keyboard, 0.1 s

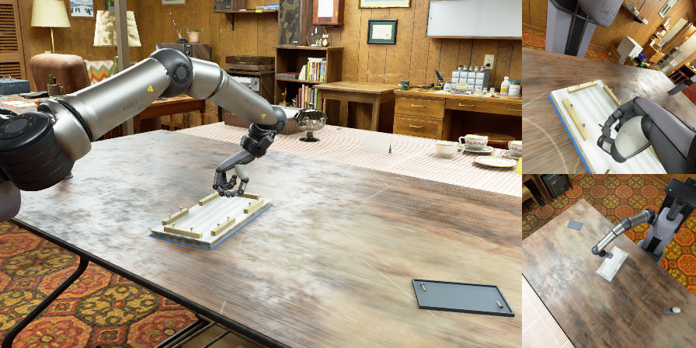R -65 368 1083, 3 97 -25, -99 6 12, 0, tips 15 34 90, 16 45 91, 6 36 59, -8 34 53. Base. Camera 438, 0 27 96, 100 -1 0

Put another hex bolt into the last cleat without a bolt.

B 5 26 0.0
